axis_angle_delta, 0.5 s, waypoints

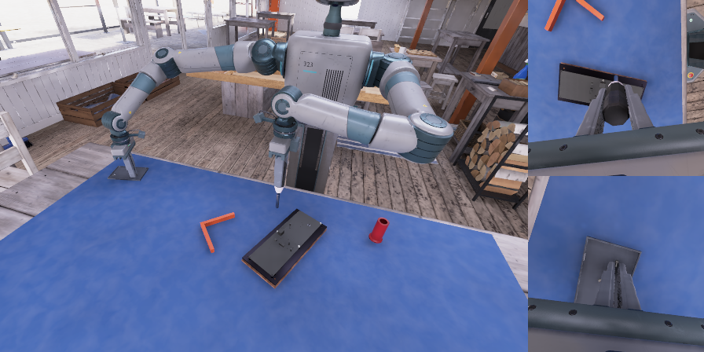R 409 -755 15, -1 0 -100, 93 37 -1, 6. L 490 -57 228, -1 1 -100, -100 6 1, 32. Base. Camera 1121 57 726, -77 -20 -61, -29 96 4

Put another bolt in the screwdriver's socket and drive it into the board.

right position: 0.0 0.0 -0.1; rotation: -0.02 -0.13 -0.99 0.5; gripper: 0.0
left position: 3.0 -11.4 1.7; rotation: -0.62 -0.78 0.03 0.6; gripper: 2.2
base: 0.0 0.0 0.0
